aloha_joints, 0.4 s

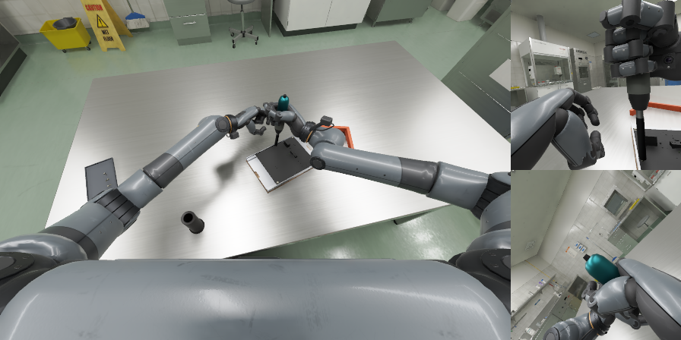R joints 37 60 -69 110 68 22 82, 559 -20 192, -5 100 4, 100 5 2, 0, tips 38 59 105, 24 38 69, 6 37 69, -13 33 63. L joints 30 26 -40 85 82 -25 -11, 627 -45 62, 4 -71 -70, -79 41 -46, 1, tips 18 -34 107, 25 -58 109, 6 -44 75, -13 -40 67. Torso joints 633. Base. Head 0 60. Camera 117 0 611, 50 0 -87, 0 -100 0
[0.522, 0.457, -0.694, 1.476, 1.424, -0.433, -0.188, 0.01, 0.018, -0.034, 0.107, 0.025, -0.058, 0.109, 0.006, -0.044, 0.075, -0.013, -0.040, 0.067, 0.649, 1.052, -1.202, 1.918, 1.180, 0.379, 1.428, 0.00, 0.038, 0.059, 0.105, 0.024, 0.038, 0.069, 0.006, 0.037, 0.069, -0.013, 0.033, 0.063, 0.633, 0.000, 0.000, 0.000, -0.002, 1.046]

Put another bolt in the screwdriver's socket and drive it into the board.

[0.525, 0.455, -0.694, 1.468, 1.431, -0.434, -0.196, 0.01, 0.018, -0.034, 0.107, 0.025, -0.058, 0.109, 0.006, -0.044, 0.075, -0.013, -0.040, 0.066, 0.449, 0.966, -0.931, 1.969, 1.411, 0.189, 1.093, 0.00, 0.037, 0.061, 0.104, 0.024, 0.046, 0.056, 0.007, 0.044, 0.059, -0.013, 0.042, 0.054, 0.634, 0.000, 0.000, 0.000, -0.004, 1.046]
